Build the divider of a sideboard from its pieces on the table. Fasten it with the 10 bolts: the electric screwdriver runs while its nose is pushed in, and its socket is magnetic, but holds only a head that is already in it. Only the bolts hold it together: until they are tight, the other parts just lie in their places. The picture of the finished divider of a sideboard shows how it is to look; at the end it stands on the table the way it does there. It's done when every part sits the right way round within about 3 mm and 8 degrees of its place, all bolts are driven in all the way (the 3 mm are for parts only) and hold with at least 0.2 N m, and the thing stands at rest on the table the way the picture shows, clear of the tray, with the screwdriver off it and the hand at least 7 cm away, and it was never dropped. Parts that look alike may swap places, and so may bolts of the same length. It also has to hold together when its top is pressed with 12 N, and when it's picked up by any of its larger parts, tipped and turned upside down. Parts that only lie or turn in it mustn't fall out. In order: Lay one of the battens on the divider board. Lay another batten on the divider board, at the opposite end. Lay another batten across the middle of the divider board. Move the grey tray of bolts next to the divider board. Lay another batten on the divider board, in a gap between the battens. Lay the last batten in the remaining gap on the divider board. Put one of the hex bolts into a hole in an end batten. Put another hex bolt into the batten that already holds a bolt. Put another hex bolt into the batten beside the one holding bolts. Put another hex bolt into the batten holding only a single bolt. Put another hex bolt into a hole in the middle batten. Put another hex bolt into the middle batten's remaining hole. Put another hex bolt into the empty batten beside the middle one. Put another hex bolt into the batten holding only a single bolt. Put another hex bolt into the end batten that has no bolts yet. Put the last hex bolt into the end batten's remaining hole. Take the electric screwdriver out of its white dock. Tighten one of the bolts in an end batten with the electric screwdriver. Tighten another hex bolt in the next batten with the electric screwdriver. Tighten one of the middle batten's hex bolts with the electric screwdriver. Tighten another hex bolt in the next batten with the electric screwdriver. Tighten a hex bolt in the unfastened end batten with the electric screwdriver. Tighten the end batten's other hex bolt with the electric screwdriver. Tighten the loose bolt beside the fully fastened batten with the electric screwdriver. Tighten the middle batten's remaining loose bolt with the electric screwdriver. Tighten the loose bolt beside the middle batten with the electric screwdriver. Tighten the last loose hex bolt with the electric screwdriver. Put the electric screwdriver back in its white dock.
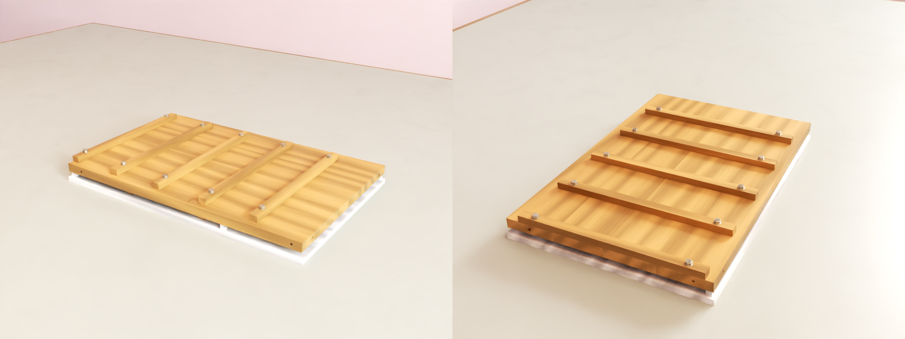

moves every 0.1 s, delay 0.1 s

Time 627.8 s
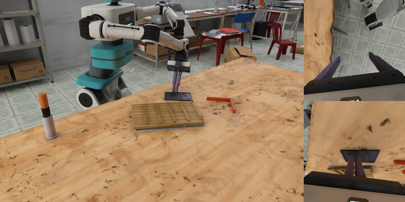C527 R532640554483578440596500471006e499558541 L545633657501600500416501554116e518549725

R502480484503504491500e493471475
R502482474505507486500
R502485466507509481500e477470450
R504490459510511476500e466481439
R506493454512513474500 Le500498500
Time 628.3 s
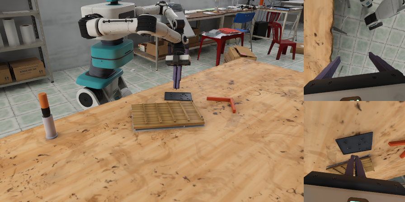C527 R533630543495585447591481462006e493544524 L545634657501600500416501554116e518549725

R506494452513514474500e448498436
R505495452515515475500
R504497452517515477500
R504497452518514478500
R504498453519514478500
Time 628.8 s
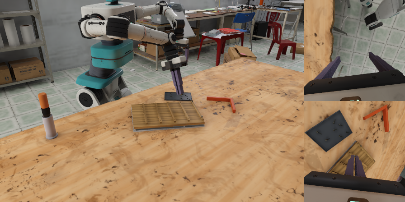C527 R536627517527591469561459432006e464544491 L545633657501600500416501554116e518548725

R503499454521514479500
R503499454523513481500
R504499455523512483500
R503502459522511485500
R503505466519509487500
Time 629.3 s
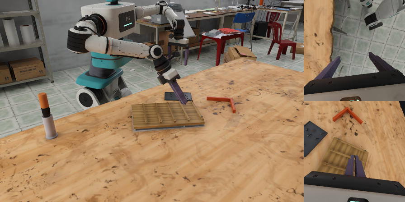C527 R538627492554584496528477407006e431553479 L545633657501600500416501554116e518548725

R502509474514507490500
R502511482509505494500
R502513490505503497500
R501512497
R500508500
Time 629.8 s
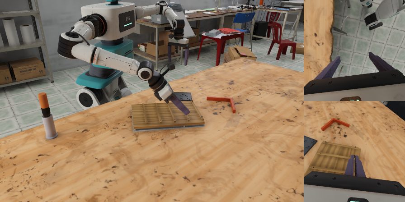C527 R540632480567574508515498401006e424557479 L545633657501600500416501554116e518548725

R500505501
R500503501500500500500
hold
R499500500
hold
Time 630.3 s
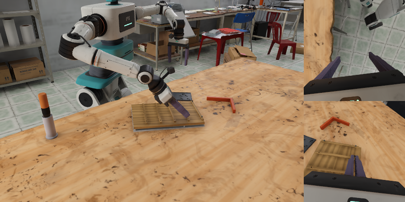C527 R540634480567574508514498401006e425558479 L545633657501600500416501554116e518548724

hold
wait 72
R500501500
R500502500
R501503500
R500503500
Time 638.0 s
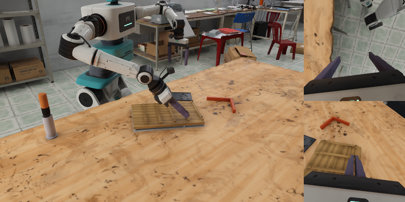C527 R540635480567574508514498401006e425558479 L545633657501600500416501554116e518548724

R500503500
R499504500
R500504500
R500503500
hold
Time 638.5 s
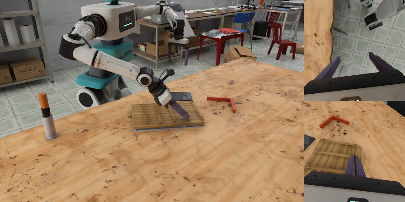C527 R540637480567574508515498401006e425558479 L545633657501600500416501554116e518548724

hold
R500501500
hold
hold
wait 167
Re501497500
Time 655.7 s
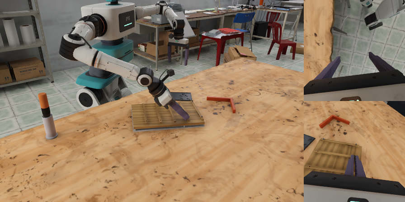C527 R540637480567574508514498401006e425558479 L545633657501600500416501554116e518548724

R500501500
R500501500500500500514
R500502500500500500509
R500501500
R500501501
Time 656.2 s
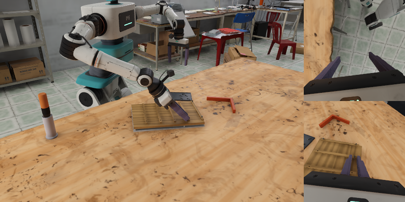C527 R540638480567574508515498401020e426558479 L545633657501600500416501554116e518547724

hold
hold
R499498500
R498495500
R497490500
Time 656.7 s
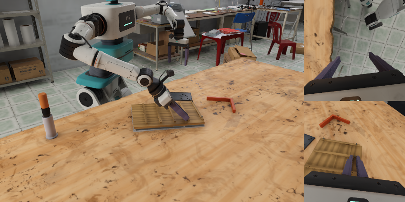C527 R539638480567574508515498401015e425558479 L545633657501600500416501554116e518547724

R497486501499499500500
R497483505495497500500
R499482510491494500500
R500486517485489501503
R503490524479485502500
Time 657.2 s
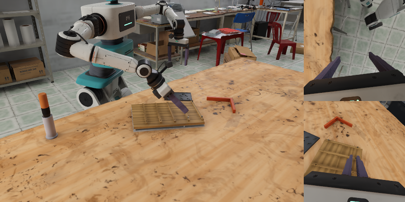C527 R538629483567574505521488403015e422556478 L545633657501600500416501554116e518547724

R506493531474482502500
R507496534471479503500e522494500
R507498536469478505495
R507499537468477506500
R507501538469477508500e543493507
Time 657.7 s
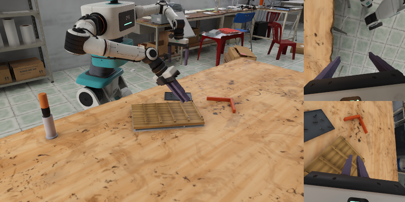C527 R541626501563577489555446436018e431553479 L545633657501600500416501554116e518547724

R507502538469478509505 Le499504501
R506503538470478510500e554489517
R506503538471477512500
R507502538471477514500
R506506538471478515500
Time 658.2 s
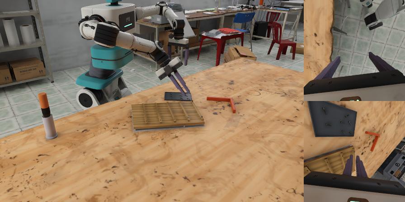C527 R545627522558576471580440502013e457548487 L545633657501600500416501554116e518549725

R506507538472479516500
R506507539473479518500
R506507536475480517500
R506509531479483515500
R505512524484487513500
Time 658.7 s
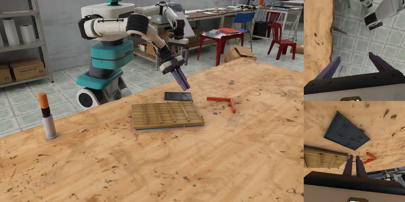C527 R548631542550573453580480556013e486544512 L545633657501600500416501554116e518549725

R503514518489491510500
R501515511493494506500
R500515506
R500512502
R500508500
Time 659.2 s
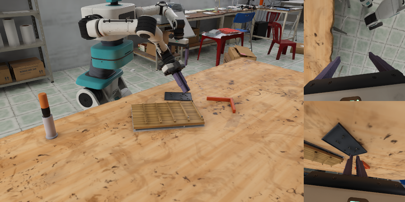C527 R549638550547571448574500567013e495548527 L545633657501600500416501554116e518549725

hold
R500501500
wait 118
R500501500
R500503500
R500505500
